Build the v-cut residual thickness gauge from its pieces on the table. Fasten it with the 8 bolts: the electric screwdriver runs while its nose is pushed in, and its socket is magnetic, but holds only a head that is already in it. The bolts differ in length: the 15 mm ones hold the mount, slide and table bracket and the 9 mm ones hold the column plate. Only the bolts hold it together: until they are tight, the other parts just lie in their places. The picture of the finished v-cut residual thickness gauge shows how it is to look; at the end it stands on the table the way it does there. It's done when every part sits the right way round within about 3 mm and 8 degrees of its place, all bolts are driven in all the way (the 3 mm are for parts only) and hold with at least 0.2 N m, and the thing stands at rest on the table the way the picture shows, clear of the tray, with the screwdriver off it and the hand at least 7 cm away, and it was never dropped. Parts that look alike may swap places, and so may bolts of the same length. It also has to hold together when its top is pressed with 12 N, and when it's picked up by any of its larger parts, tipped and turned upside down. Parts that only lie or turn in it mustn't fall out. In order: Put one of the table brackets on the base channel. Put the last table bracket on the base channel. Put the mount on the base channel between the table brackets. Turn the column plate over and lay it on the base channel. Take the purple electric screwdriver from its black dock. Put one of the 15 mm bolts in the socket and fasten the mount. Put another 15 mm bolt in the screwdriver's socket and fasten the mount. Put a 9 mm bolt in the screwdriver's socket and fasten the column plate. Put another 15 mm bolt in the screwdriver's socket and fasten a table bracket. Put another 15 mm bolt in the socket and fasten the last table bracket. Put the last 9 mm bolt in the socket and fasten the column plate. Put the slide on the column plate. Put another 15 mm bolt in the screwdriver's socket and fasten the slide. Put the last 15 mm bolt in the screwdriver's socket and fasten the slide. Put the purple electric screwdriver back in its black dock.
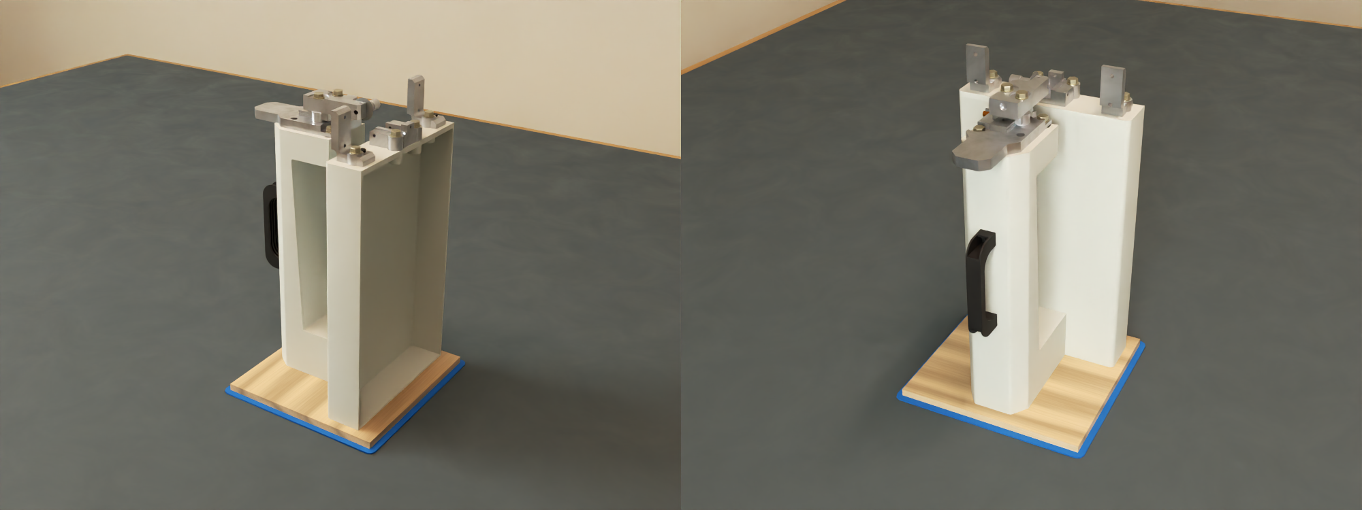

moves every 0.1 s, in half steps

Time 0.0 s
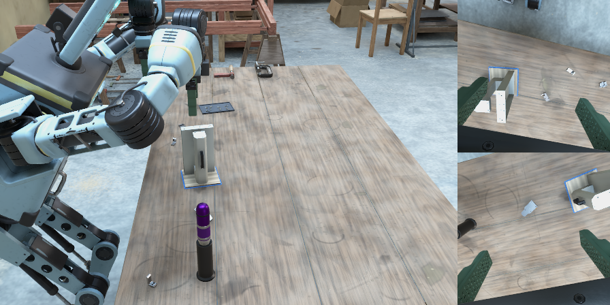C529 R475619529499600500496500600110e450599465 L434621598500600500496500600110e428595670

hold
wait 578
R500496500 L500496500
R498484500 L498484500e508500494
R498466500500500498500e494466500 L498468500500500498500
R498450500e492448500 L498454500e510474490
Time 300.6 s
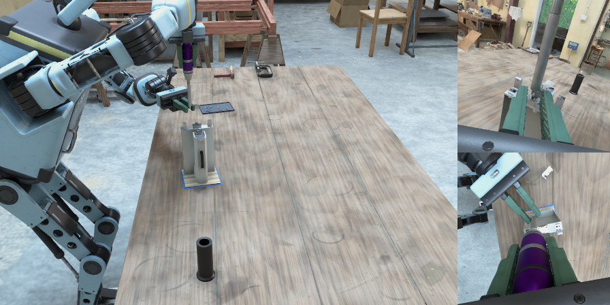C529 R466615597499600500598501521032e446573523 L467651596560506421420500439013e392674699

L492500512e482504503
L481502525500500502500e466504511
L478506539500500508500
L482512551497498516500
R503500488 L493520568495496532500
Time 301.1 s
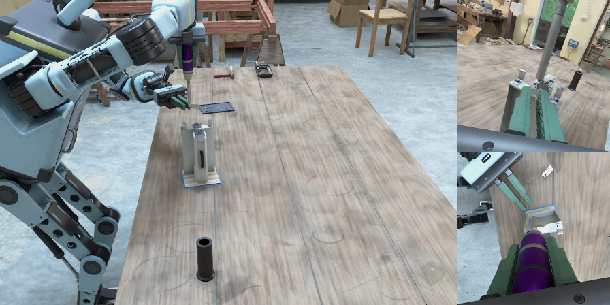C529 R466615597499600500598501521032e446573523 L463652604560509421421495439009e385671705

R507504472 L504530584494494550500
R512510458 L514536595493490560500e487424576
R514516453 L518542597493484566500
R512522462 L520542597493480570500e492430552
R507522478 L520540597493476572500
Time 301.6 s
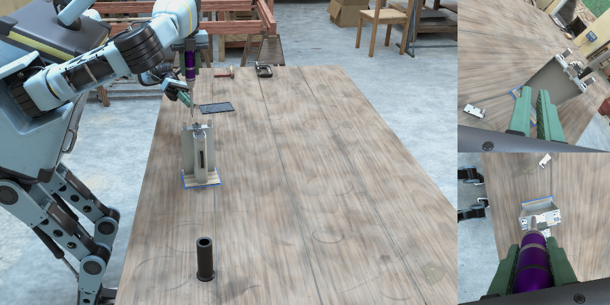C529 R469619587499600501598501521032e447576514 L466662628557536426443452433009e381654723

R502516492 L520538595493470570500
L516536593495466568500
L514534591497462568500
L512534587499458566500e513468513
L512534587501454562500
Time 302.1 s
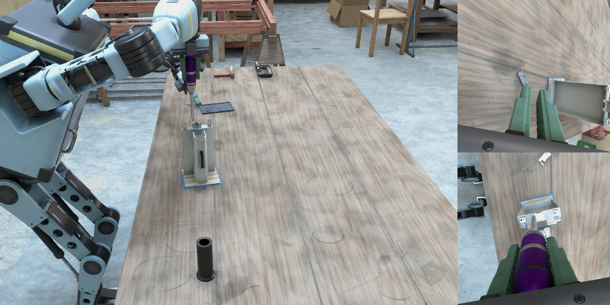C529 R469621586499600500598501521032e447577513 L470672653546566440506431428009e381643728

L512534589504452558500
L512534591506450556500
L510536593508446554500
L510536593510444550500
L512534597514440547500
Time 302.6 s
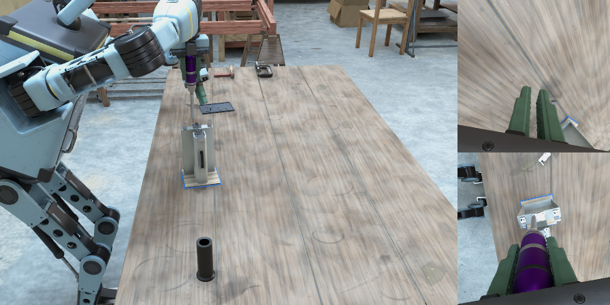C529 R469621586499600500598501521032e447577513 L473681678529588462570454445009e387640728

L514532601516438543500
L514530603518438539500
L512532601521440535500
L510534599521442531500
L508538590521448523500
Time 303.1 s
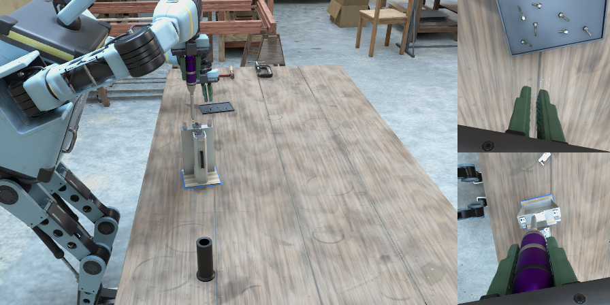C529 R469621586499600500598501521032e447577513 L477690704509599488599490490009e396640725

L507544578519458517500
L506544550514472511500
L505540526508484506500
L502524508504494502500
L500510502
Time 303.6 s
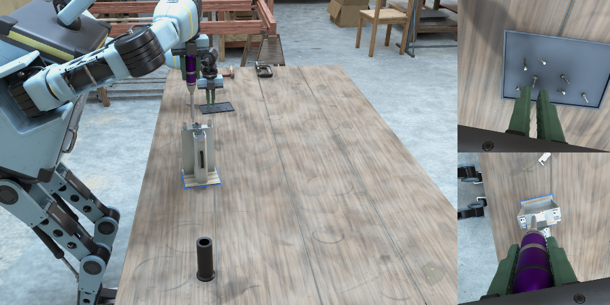C529 R469621586499600500598501521032e447577513 L478699717500600499599500514009e401643721

hold
hold
hold
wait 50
R500502500
R502508500
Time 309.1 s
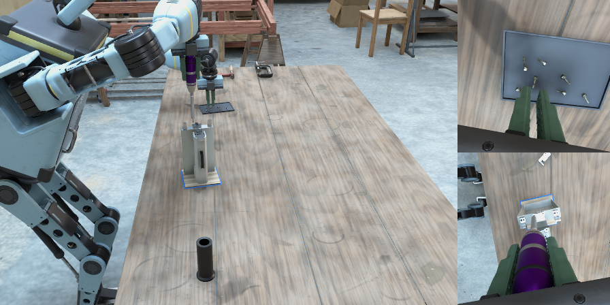C529 R469621586499600500598501521032e447577513 L478700717501600500599499514009e400643721

R502508500
R500504502
R498502502
R498502500
R500502498
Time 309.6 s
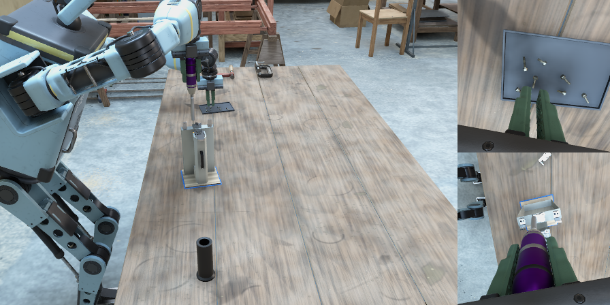C529 R470623586499600500598501521032e447578513 L478700717501600500599499514009e400643721

R500502498
R500504500
R500504500
R500504500
R500504500
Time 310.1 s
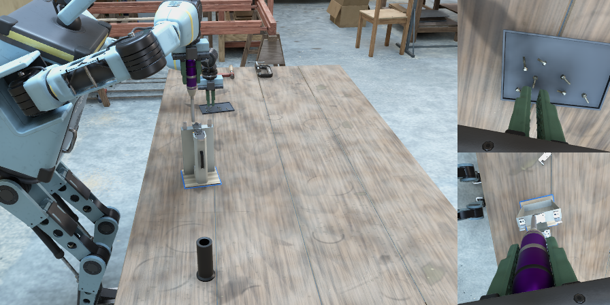C529 R470624586499600500598501521032e448579513 L478700717501600500599499514009e400643721

R500504500
R500504500
R500502500
hold
R500498500
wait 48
R500500500
R498504500
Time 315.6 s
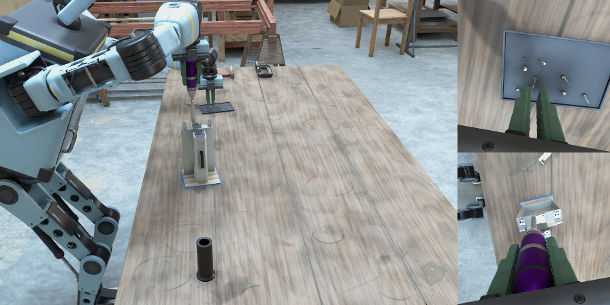C529 R470625586499600500598501521032e448580513 L478700717501600500599499514009e400643721

R498508500
R500514498
R502516498
hold
hold
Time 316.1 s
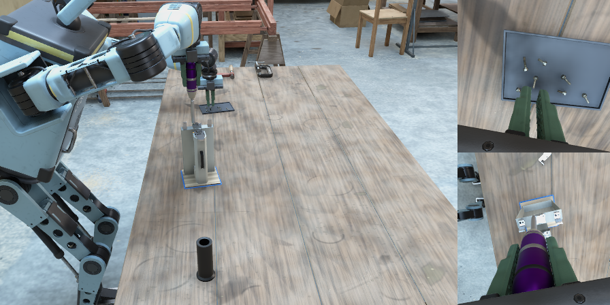C529 R470626586499600501598501521032e448580512 L478700717501600500599499514009e400643721

R500510500
hold
R500512500
hold
hold
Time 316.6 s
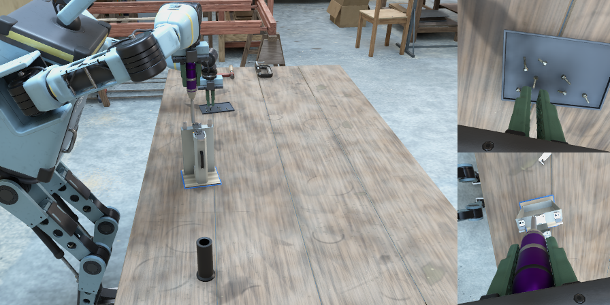C529 R469626586499600501598500521032e448580513 L478700716501600500599499514009e400643721

hold
hold
hold
hold
hold
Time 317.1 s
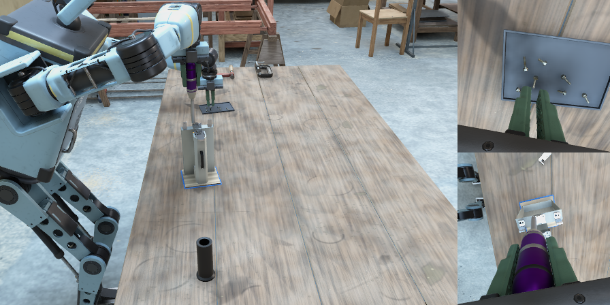C529 R469627586499600501598501521032e448580513 L478700716501600500599499514009e400643721

hold
R500512500
hold
hold
hold
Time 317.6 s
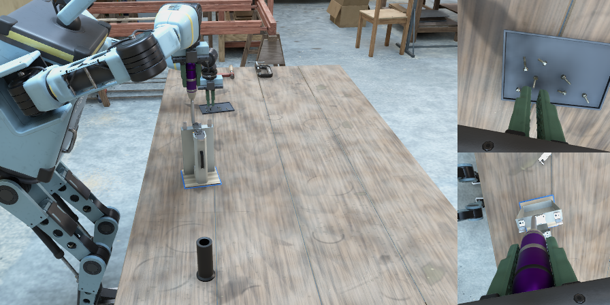C529 R469627586499600500598500521032e448580513 L478700717501600500599499514009e400643721

hold
hold
hold
hold
hold
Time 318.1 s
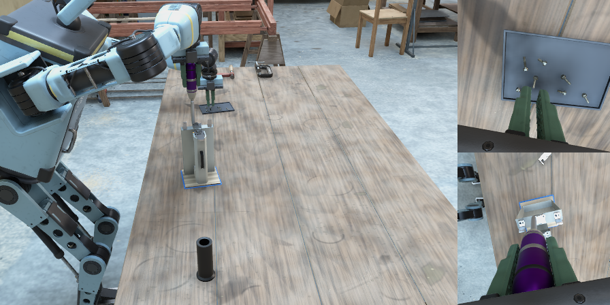C529 R469627586499600500598500521032e448580513 L478700717501600500599499514009e400643721

hold
R500512500
hold
hold
hold
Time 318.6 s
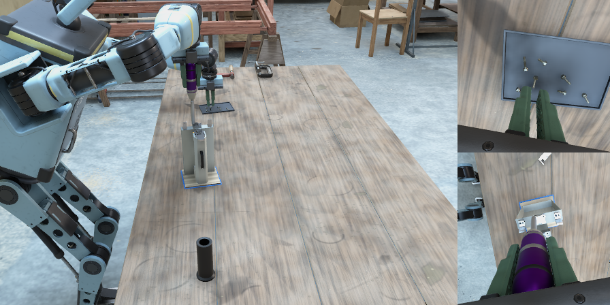C529 R469627586499600500598500521032e448581513 L478700717501600500599499514009e400643721

hold
hold
hold
hold
hold
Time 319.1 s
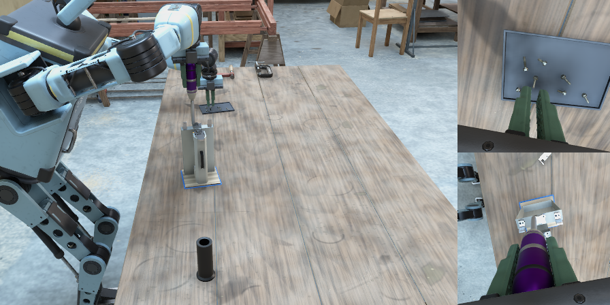C529 R469627586499600500598500521032e448581513 L478700717501600500599499514009e400643721

R502512500
hold
hold
R500510500
hold
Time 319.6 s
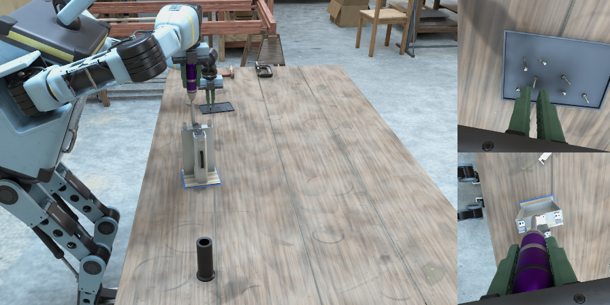C529 R470627586499600500598501521032e448581513 L478700716501600500599499514009e400643721

hold
hold
R502512500
hold
hold
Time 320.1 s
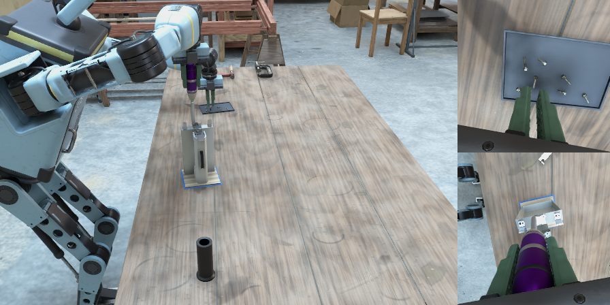C529 R470628586499600500598501521032e448581513 L478700716501600500599499514009e400643721

hold
R500512500
hold
hold
hold
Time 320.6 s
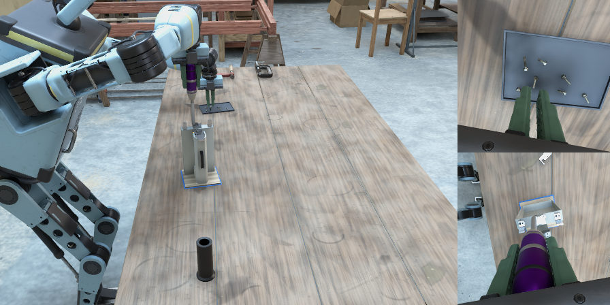C529 R469628586499600500598500522032e448581513 L478700716501600500599499514009e400643721

hold
hold
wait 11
R500508500
R500500500
R500490500
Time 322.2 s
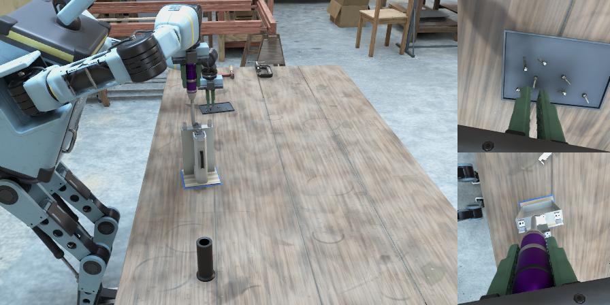C529 R469627586499600500598501521032e448581513 L478700716501600500599499514009e400643721

R500482500
R500470502
R496458508
R491454518
R489452534
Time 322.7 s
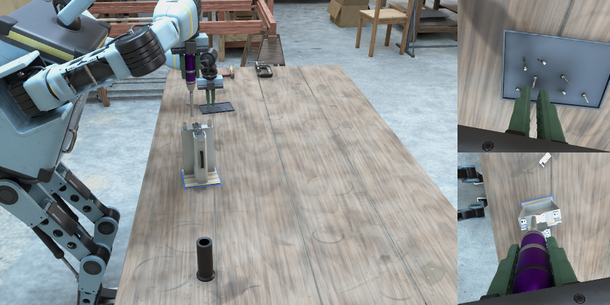C529 R469620587499600500598501521032e447577515 L478699716501600500599499514009e400643721

R486456541
R486464537
R489474528
hold
hold
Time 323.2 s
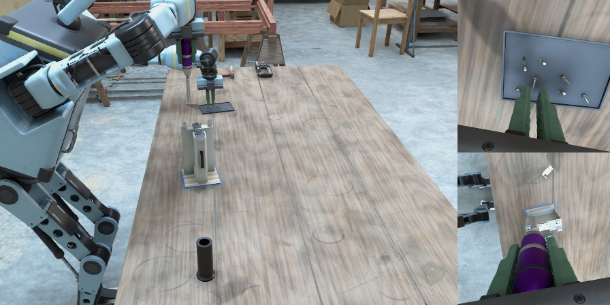C529 R466611596499600500598501521032e446572523 L478700717501600500599499514009e400643721

R502500500
hold
hold
hold
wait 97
L500502500
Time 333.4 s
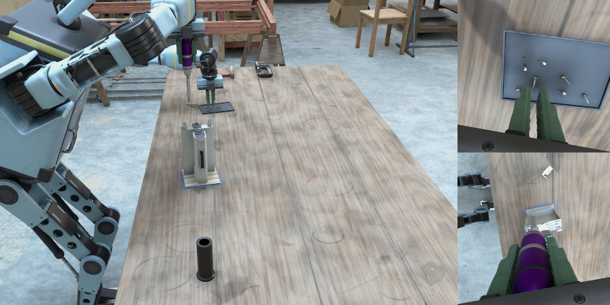C529 R466611596499600500598501521032e446573524 L478700716501600500599499514009e400643721

L500506500
L500510502500498500500
L500512502
L500510500500498500500
L500510500500498500500
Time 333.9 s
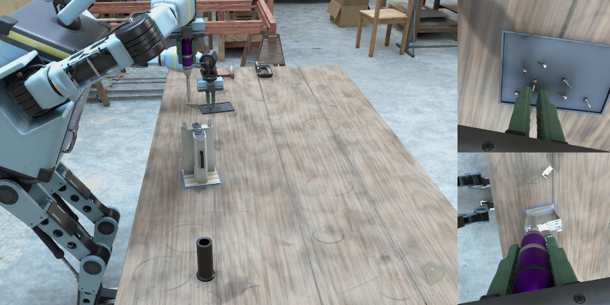C529 R466611596499600500598501521032e446573524 L478702717501600500599499515009e401644721

L500512502500496500500
L498512502500498500500
L500512502
L500512500
L500512500
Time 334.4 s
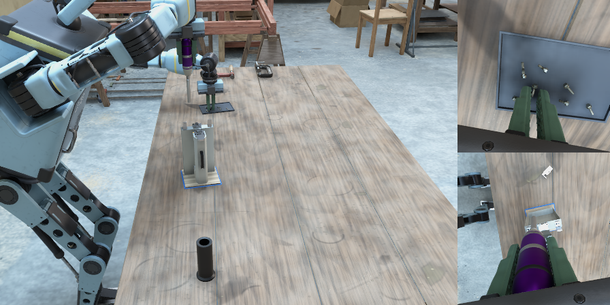C529 R466611596499600500598501521032e446573524 L478705717501600499599499516009e401645720

L500510500
hold
L500500500
hold
hold
